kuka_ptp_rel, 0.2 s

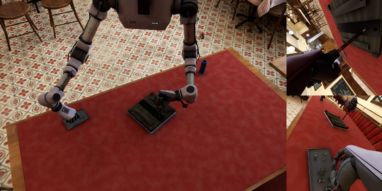R joints 18 27 65 58 -91 -99, 434 -418 39, -1 -9 -100, 5 99 -9, 4, tips 15 33 108, 22 60 109, 5 43 74, -11 40 66, -27 38 59. L joints -9 11 89 -90 75 -12, 405 87 186, 76 -64 -13, 65 74 19, 0, tips 35 -63 104, 21 -37 68, 5 -37 68, -11 -32 65, -25 -30 62. Torso joints 546. Base. Camera 1161 96 1205, -63 -6 -77, -9 100 0

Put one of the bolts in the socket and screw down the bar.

R: GRIP(4.7)
L: PTP_REL {A1 0.04, A2 -0.06, A3 -0.40, A4 0.03, A5 0.01, A6 -0.37}
